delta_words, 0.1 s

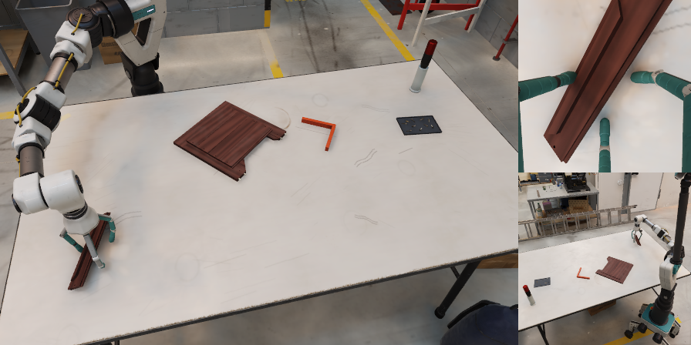R -456 1010 572, -2 100 1, 100 2 -7, 81, tips 0 -48 199, 40 23 200, -40 23 200. Base. Camera 1783, 1 76 66, 100 -1 0

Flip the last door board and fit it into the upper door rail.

R down 2 tipaway 0 close 1t500502500i500500500m500500500 B500500500
